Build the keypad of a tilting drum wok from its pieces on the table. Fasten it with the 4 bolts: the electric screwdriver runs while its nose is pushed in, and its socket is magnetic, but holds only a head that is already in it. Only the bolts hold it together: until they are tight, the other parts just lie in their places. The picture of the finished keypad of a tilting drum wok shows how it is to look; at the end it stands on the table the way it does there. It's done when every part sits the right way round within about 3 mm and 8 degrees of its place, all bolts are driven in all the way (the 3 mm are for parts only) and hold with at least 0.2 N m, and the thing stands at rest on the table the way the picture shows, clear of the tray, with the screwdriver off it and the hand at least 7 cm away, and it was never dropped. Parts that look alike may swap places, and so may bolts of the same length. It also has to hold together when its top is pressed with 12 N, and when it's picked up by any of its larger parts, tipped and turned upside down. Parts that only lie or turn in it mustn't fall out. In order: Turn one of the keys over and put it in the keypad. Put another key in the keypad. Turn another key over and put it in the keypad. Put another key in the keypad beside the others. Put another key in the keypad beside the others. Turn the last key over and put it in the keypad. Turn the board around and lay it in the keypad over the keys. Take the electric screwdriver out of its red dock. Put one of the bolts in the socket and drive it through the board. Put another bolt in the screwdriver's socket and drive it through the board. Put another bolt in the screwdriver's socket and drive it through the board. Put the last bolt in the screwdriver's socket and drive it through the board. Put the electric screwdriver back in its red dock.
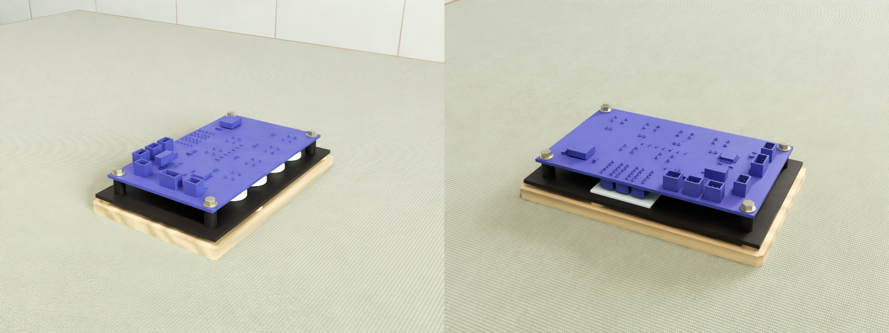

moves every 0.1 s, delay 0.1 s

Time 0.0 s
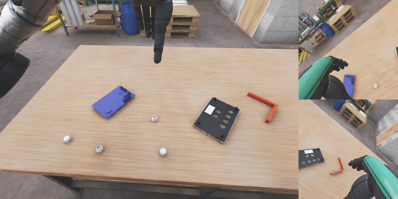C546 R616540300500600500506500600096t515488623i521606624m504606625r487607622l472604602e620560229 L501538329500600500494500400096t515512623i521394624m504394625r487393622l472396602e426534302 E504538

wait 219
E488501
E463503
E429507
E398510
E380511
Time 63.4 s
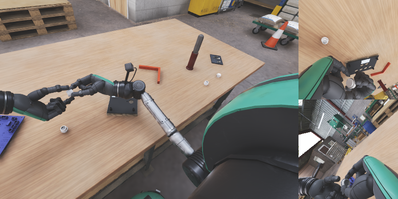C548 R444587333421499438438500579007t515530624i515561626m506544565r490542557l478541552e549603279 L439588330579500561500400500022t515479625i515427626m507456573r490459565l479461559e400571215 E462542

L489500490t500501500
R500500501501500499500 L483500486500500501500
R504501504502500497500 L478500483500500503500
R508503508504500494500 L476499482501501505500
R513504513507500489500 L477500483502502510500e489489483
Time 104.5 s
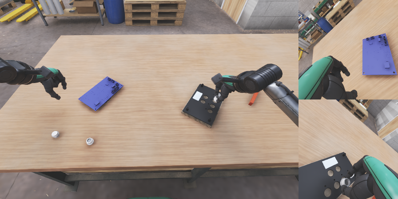C550 R572610344500600500508500600007t515531624i515562625m507544564r490542557l478541552e609578246 L413601344500600500494500400023t515480625i515426626m507457574r490460566l479461559e374544243 E499542

R503511500
R501505500
R500503500
hold
hold
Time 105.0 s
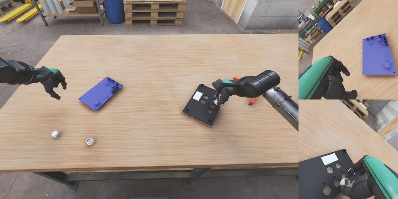C550 R574615344500600500508500600007t515531624i515562625m507544564r490542557l478541552e610579244 L413601344500600500494500400023t515480625i515426626m507457574r490460566l479461559e374544243 E499542

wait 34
R499499500
R498500500
R496501501
R495503502
R495505502
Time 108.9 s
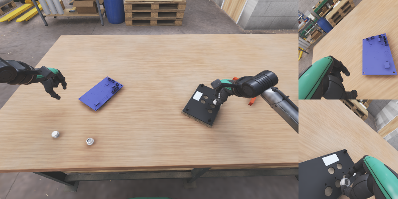C550 R573615344500600500508500600007t515531624i515562625m507544564r490542557l478541552e609579244 L413601344500600500494500400023t515480625i515426626m507457574r490460566l479461559e374544243 E499542

R497509501
R499510500
R500508499
R500505500
R500505500
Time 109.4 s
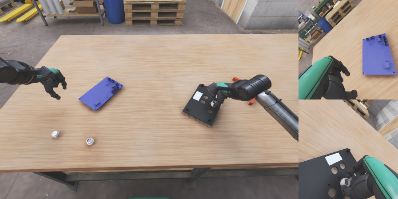C550 R572619345500600500508500600007t515531624i515562625m507544564r490542557l478541552e608581244 L413601344500600500494500400023t515480625i515426626m507457574r490460566l479461559e374544243 E499542

R500505500
R499505499
R499504500
hold
R500500500
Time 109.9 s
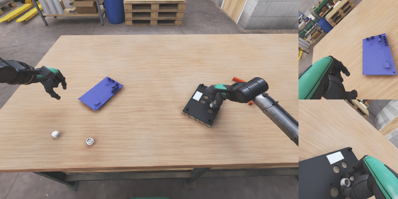C550 R572621345500600500508500600007t515530624i516561625m507544564r490542557l478541552e607582244 L413601344500600500494500400023t515480625i515426626m507457574r490460566l479461559e374544243 E499542

hold
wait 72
Rt500508498
hold
hold
Rt501507498
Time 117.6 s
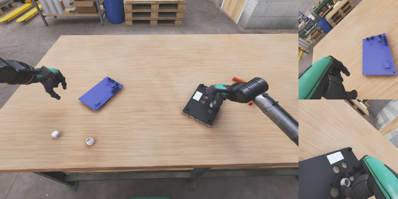C550 R572621345500600500508500600007t515531624i516561625m507544564r490542557l478541552e607582244 L413601344500600500494500400023t515480625i515426626m507457574r490460566l479461559e374544243 E499542

hold
hold
hold
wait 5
Rt500504499i500497499 L499499501
Rt500501500i500499500 L498499503500499500500
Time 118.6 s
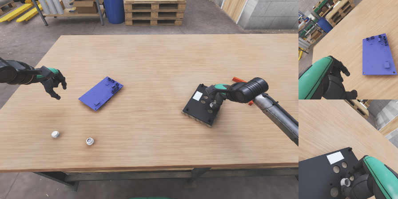C550 R572621345500600500508500600007t515530624i516561625m507544564r490542557l478541552e607582244 L413601344500600500494500400023t515480625i515426626m507457574r490460566l479461559e374544243 E499542

Rt500499500i500501500 L494499506500497500500
Rt500498500i500501500 L488499508500493500500
Rt500500499 L483501503500489500500
Rt500499500i500501500 L483505489500485500500
Rt500497500i500504500 L486509473500484500500
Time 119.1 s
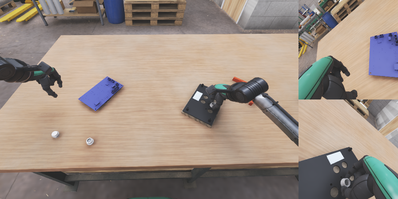C550 R572622345500600500508500600010t515529624i515563625m507544564r490542557l478541552e607582244 L407601346500600500506500400023t515480625i515426626m507457574r490460566l479461559e375544244 E499542

R500498500t500496500 L493511461501484500500
R501495500t501498500 L500513453500486500500
R501488501i500502500m500499504r500499504l500498502 L504515449500489500500
R504481502500498500500t500501500m500500506l500498503 L506517451499492500500
R509473503500496500500m500499507l500499502 L507518457499494500500
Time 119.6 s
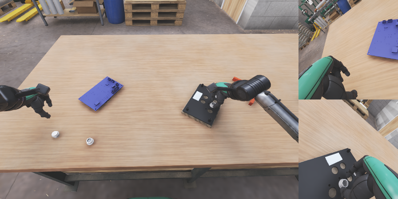C550 R572618345500600500507500600015t515526624i515567625m507543566r490541559l478540553e607581244 L405608324500600501530501405023t515480625i515426626m507457574r490460566l479461559e371536230 E499542

R515468504500493500500r500500502l500500502 L506518466499495500500
R520467505500489501500m499499503r500500502 L504517478
R520472504499489501500m499500502l500500502 L502514489
R515480503500492500500r500500502 L501509496500499500500
R509489502500495500500m500501502r500500502l501500502 L501504499
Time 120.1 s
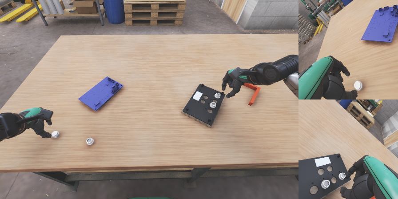C550 R580603347500600500492500600014t515526624i516568625m506543573r490541563l478540556e613573246 L408617311500600500536500407023t515480625i515426626m507457574r490460566l479461559e371531225 E499542

Rr500500502
Rl500500502
Rr500499501l500500502
R500499500r500499501
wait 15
L500500500t500501500i500499500
L501503500
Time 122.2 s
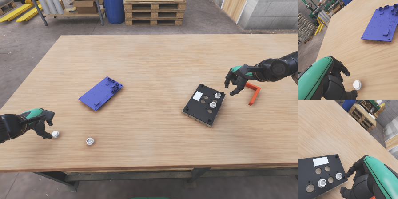C550 R582601347500600500489500599014t515526624i516568625m506543574r490540566l478540560e614572246 L408617311500600500537500407023t515480625i515426626m507457574r490460566l479461559e371531225 E499542

L502506500t500502500i500499500
L502511499t500501500i500499500
L502514499
L502514499
L501511500
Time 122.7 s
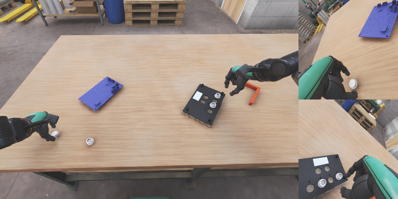C550 R582601347500600500489500599014t515526624i516568625m506543574r490540566l478540560e614572246 L409622311500600500537500407025t515481625i515425626m507457574r490460566l479461559e371534227 E499542

L500507500
L501504500
hold
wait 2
Lt500494500i500506500
hold
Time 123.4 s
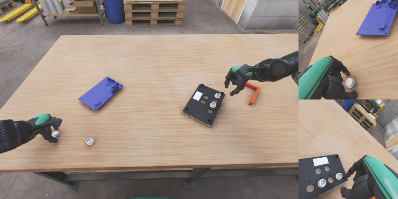C550 R582601347500600500489500599014t515526624i516568625m506543574r490540566l478540560e614572246 L409625311500600500537500407025t515481625i515425626m507457574r490460566l479461559e371536228 E499542

Lt500494500i500506500
Lt500495500i500506500
Lt500495500i500506500
Lt500495500i500506500
Lt500495500i501507500
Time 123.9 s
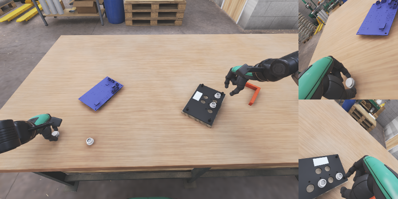C550 R582601347500600500489500599014t515526624i516568625m506543574r490540566l478540560e614572246 L409625311500600500537500407013t515473625i515434626m507457574r490460566l479461559e371536228 E499542

Lt500497499i500505499
Lt500493498i501509497m500500497r500500498l500499498
Li501508497r500500497l501500497
Lt501489498i502509498m500500497l501499497
Li501509498m500500497r500500497l501499498
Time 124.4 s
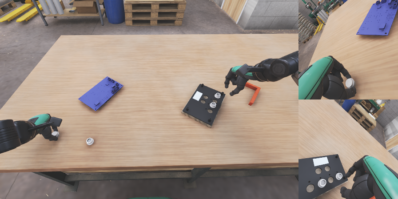C550 R582601347500600500489500599014t515526624i516568625m506543574r490540566l478540560e614572246 L409625311500600500537500407011t515473625i515437625m507457572r490460564l479461557e371536228 E499542

Lm500500497r500500497l500500498
Lm500500497l500500498
Lm500500497r500500497l500500498
Lm500500497r500499498l500499498
Lr500499498
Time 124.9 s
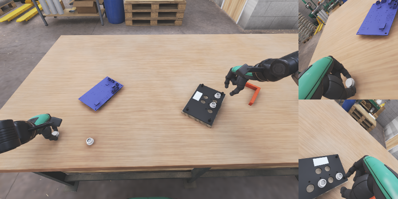C550 R582601347500600500489500599014t515526624i516568625m506543574r490540566l478540560e614572246 L409625311500600500537500407010t515472625i515436626m507457568r490460560l479460554e371536228 E499542

Lm500499498l500499499
Lr500499499
hold
Lr500499499
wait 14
Lt500490497
hold
hold
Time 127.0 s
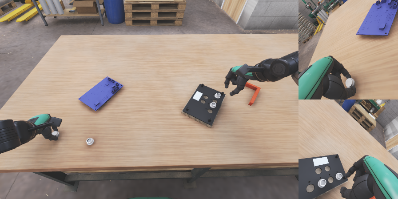C550 R582601347500600500489500599014t515526624i516568625m506543574r490540566l478540560e614572246 L409625311500600500537500407010t515472625i515436626m507456565r490458558l479459552e371536228 E499542

hold
hold
hold
Lt501491498
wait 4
Rt500496501i499503500
R499500500500501500500 L500498500
R495499499500504501500t500496500i499503500 L500495500
R491498498500508501500i500502500 L500489500
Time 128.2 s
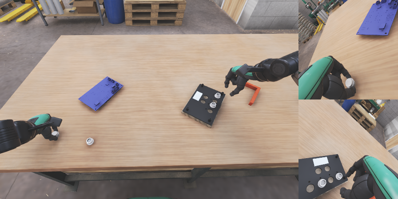C550 R582601347500600500490500599018t515524625i515570626m506544575r490540566l478540560e614572246 L409625311500600500537500407011t515472625i515436626m507456565r490458558l479459552e371536228 E499542

R487497497500512502500t500498500i500502500 L503482501499501498500
R483496496500516503500 L506476502499502496500
R480496496500518503500 L511476505498503493500
R479497497500519503500 L520481508497505489500
R480497497500518505500 L526486512496506486500
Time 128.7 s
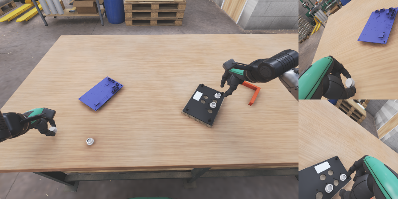C550 R574600346495600501513500599022t515521625i515573626m506544575r490540566l478540560e611576248 L412616311505600499534497406011t515472625i515436626m507456565r490458558l479459552e371532226 E499542

R482497497500517507500 L529489514496507484500
R483497496499517509500 L530489516497508483500
R483496496499516510500e488509507 L531489515497508482500
R483496497499516511500 L531489515498507482500
R484497497499516511500 L532491515498507481500
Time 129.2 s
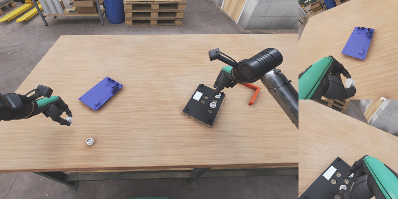C550 R564598344482598503543505590022t515521625i515573626m506544575r490540566l478540560e603582252 L428609318532594490519483403011t515472625i515436626m507456565r490458558l479459552e371536230 E499542

R484497497499515512500 L532491516498507481500
R485496497499515512500 L531491515498507481500e504513519
R484496496499515511500 L531491514499506482500
R484497496499515511500 L532491514499506482500
R484497497498515512500 L533491514499506481500t502491498
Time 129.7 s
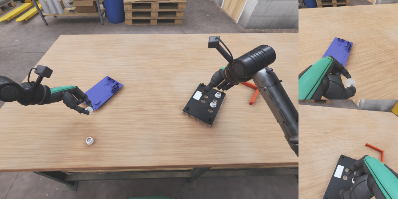C551 R554598342464593509564518575022t515521625i515573626m506544575r490540566l478540560e595590254 L445606324560578481500477403010t515472625i515436626m507456565r490458558l479459552e373545238 E499542

R485498496496514513500 L532492515500505481500
R486497497496512514500 L531492516501504481500
R486497497495511515500 L531492515501504480500t500491498
R485498497494511515500e482505502 L532493513500504480500
R485497497494511515500 L532494513501503481500
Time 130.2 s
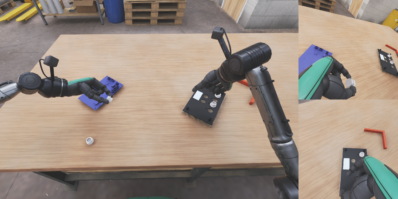C551 R546596340445582515574539556022t515521625i515573626m506544575r490540566l478540560e585595256 L462600332580554475483480404011t516472625i515436626m507456565r490458558l479459552e378556248 E499542

R485497497495511515500 L532493514501503481500
R485498496495511515500 L533493513501503481500
R485497496494511515500 L534491513501502481500
R486497496494510515500e489505499 L533492513502501481500
R486498496495510515500e500501497 L530493513502501481500
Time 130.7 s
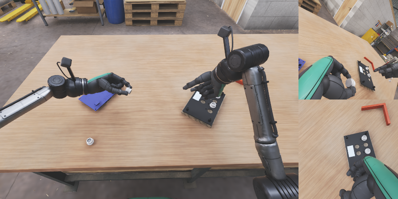C550 R538593340428567521569563535022t515521625i515573626m506544575r490540566l478540560e576597257 L481593341592524469471489405011t515472625i515436626m507456565r490458558l479459552e391570258 E499542

R488498497495509516500e508499496 L527494511501501484500
R488498497494507517500e510499495 L521494509501500488500
R488499497494506518500e511499494 L514496505501500492500
R488499497494505518500e507501492 L507498503e512510499
R489500497495503518500
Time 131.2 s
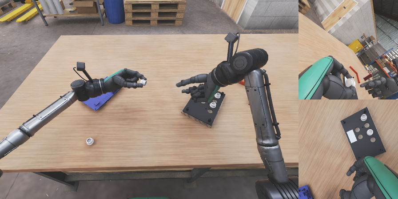C550 R530591338415546527551584518022t515521625i515573626m506544575r490540566l478540560e578597254 L493589346595501468468500405011t515472625i515436626m507456565r490458558l479459552e405582263 E499542

R490500497495503519500
R489500497495503519500 L500499500
R488500498495503518500
R487500498495503518500e488507490
R486500499495502516500e495504491
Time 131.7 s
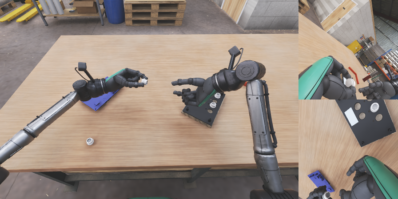C550 R524590337406518530521598507022t515521625i515573626m506544575r490540566l478540560e573601249 L494589346595500468468500405011t515472625i515436626m507456565r490458558l479459552e407583262 E499542

R484500501496502513500e498502495
R482500503498502509500e498501498
R481500505499501505500e502499503
R483499506e504497506
R489500505500500501500
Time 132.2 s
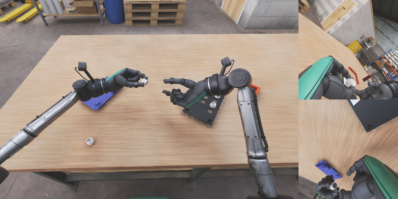C550 R515589338405500532501600500022t515521625i515573626m506544575r490540566l478540560e571602247 L494589346595500468468500405011t515472625i515436626m507456565r490458558l479459552e407583262 E499542

R494500502
hold
hold
hold
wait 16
R498500501
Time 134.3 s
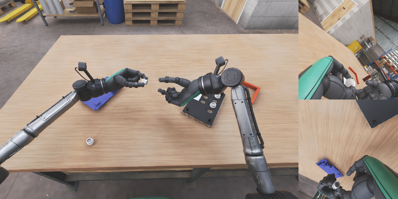C550 R512589340405500532500600500022t515521625i515573626m506544575r490540566l478540560e571601249 L494589346595500468468500405011t515472625i515436626m507456565r490458558l479459552e407583262 E499542

R495500502
R489500504500501500500
R482501507500502501500e497499505
R478501508500503501500e502497508
R480501508
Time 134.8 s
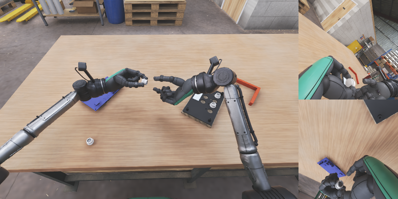C550 R506590342406499534499600500022t515521625i515573626m506544575r490540566l478540560e570601250 L494589346595500468468500405011t515472625i515436626m507456565r490458558l479459552e407583262 E499542

R484501507500501500500
R487500505
R491500503
R495500501 Lt501491498
hold
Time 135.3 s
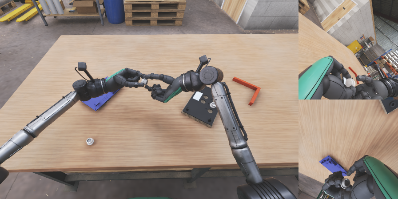C550 R499590345406499535499600500022t515521625i515573626m506544575r490540566l478540560e568600254 L494589346595500468468500405011t515472625i515436626m507456565r490458558l479459552e407583262 E499542

hold
Rt500505500i500495500
Rt500506500i500494500
Rt500506500i500494500
Rt500505500i500494500
Rt500505500i500494500
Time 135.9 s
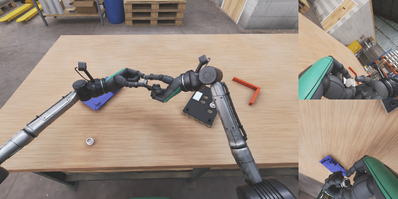C550 R499590345406499535499600500014t515526625i515568626m506544575r490540566l478540560e568600254 L494589346595500468468500405011t515472625i515436626m507456565r490458558l479459552e407583262 E499542

Rt500505500i500494500
Rt500505500i501494500
Rt500502499i500497499
Rt501506498i501493498m500500498r500500499l501500499
Rt501508497i501492497m500500497r500500497l501500497
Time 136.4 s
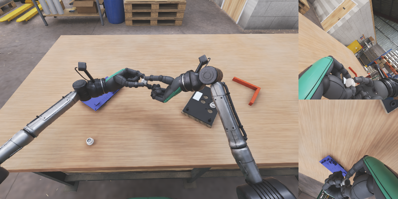C550 R499590345406499535499600500007t515530625i515562626m506544575r490540566l478540560e568600254 L494589346595500468468500405011t515472625i515436626m507456565r490458558l479459552e407583262 E499542

Ri501492498
Rm500500497r500500497
Rm500500497r500500497l500500498
Rm500500497l500500498
Rm500500497r500500497l500500498
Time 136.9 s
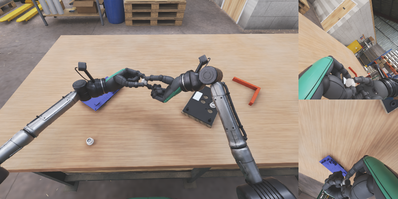C550 R499590345406499535499600500006t515531624i515561626m506544570r490540561l479540556e568600254 L494589346595500468468500405011t515472625i515436626m507456565r490458558l479459552e407583262 E499542

Rm500500497l500501498
Ri501492497m500500497r500501498l500501498
Rm500500497l500501498
Rr500501499
Ri501492498r500501499
hold
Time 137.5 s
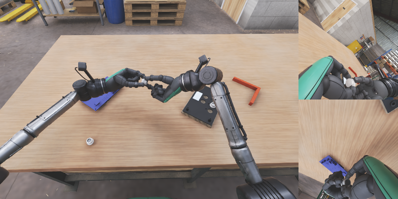C550 R499590345406499535499600500007t515531624i515561625m506544565r490541558l478541553e568600254 L494589346595500468468500405011t515472625i515436626m507456565r490458558l479459552e407583262 E499542

Rr499501499
Rt500507499 Lt500491498
hold
hold
Rt500508498
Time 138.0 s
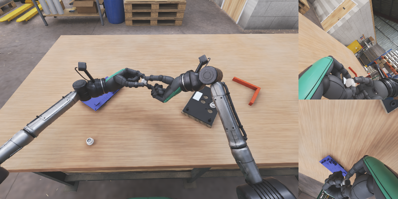C550 R499590345406499535499600500007t515531625i515561626m506544565r490542557l478541552e568600254 L494589346595500468468500405011t515472625i515436626m507456565r490458558l479459552e407583262 E499542

hold
hold
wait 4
Lt500493498i501507498
Lt500498500i500502500
Lt500501500i500499500
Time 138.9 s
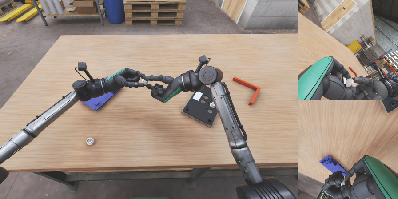C550 R499590345406499535499600500006t515531625i515561626m506544565r490542557l478541552e568600254 L494589346595500468468500405011t515472625i515436626m507456565r490458558l479459552e407583262 E499542

Lt500501500i500498500
Lt500502500i500498500
Li500498500
hold
hold
